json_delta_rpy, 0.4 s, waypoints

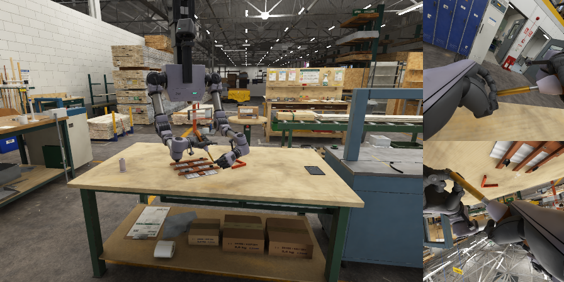R 452 47 1030, 19 90 38, -70 40 -59, 0, tips 35 62 104, 21 37 69, 5 36 69, -11 31 64, -25 29 62. L 519 25 900, -33 -84 -42, -91 40 -9, 0, tips 15 -42 108, 21 -52 109, 5 -44 64, -12 -42 57, -28 -40 52. Base. Camera 1722 -473 1384, -90 36 -26, 37 93 0

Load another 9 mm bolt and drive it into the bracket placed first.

{"right": {"position": {"x": 0.2, "y": -0.1, "z": 0.3}, "rotation": {"roll": -0.5, "pitch": 0.2, "yaw": 0.0}, "thumb": {"thumb_x": -0.8, "thumb_y": 2.8, "thumb_z": -1.5}, "index": {"index_x": 0.0, "index_y": 10.0, "index_z": -12.0}, "middle": {"middle_x": 1.0, "middle_y": 10.0, "middle_z": -10.0}, "ring": {"ring_x": 0.0, "ring_y": 11.0, "ring_z": -12.0}, "little": {"little_x": -2.0, "little_y": 11.1, "little_z": -16.8}}, "left": {"position": {"x": 4.9, "y": 2.2, "z": -4.9}, "rotation": {"roll": 0.2, "pitch": -0.1, "yaw": -0.1}, "thumb": {"thumb_x": 0.9, "thumb_y": -2.7, "thumb_z": -1.0}, "index": {"index_x": 0.0, "index_y": 3.6, "index_z": -2.1}, "middle": {"middle_x": 0.0, "middle_y": 0.0, "middle_z": -0.1}, "ring": {"ring_x": 0.0, "ring_y": 0.0, "ring_z": -0.1}, "little": {"little_x": 0.0, "little_y": 0.0, "little_z": -0.1}}}
